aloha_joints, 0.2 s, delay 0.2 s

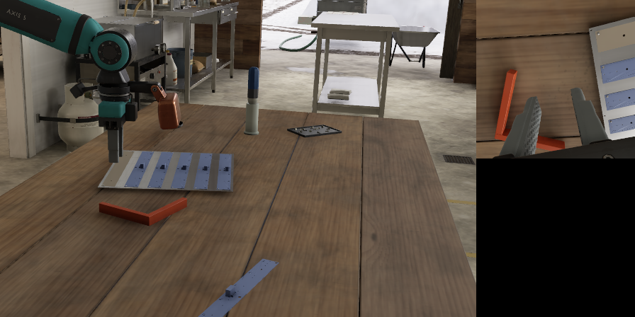R joints 3 0 110 1 70 0, 638 -26 108, -1 1 -100, 5 100 1, 34. Base. Camera 839 -1360 502, 4 96 -29, 100 -4 3
[0.049, -0.001, 1.914, 0.009, 1.227, -0.001, 0.31, 0.000, 0.000, 0.000]

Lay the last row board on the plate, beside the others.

[0.193, 0.108, 1.803, 0.004, 1.227, -0.036, 0.31, 0.000, 0.000, 0.000]
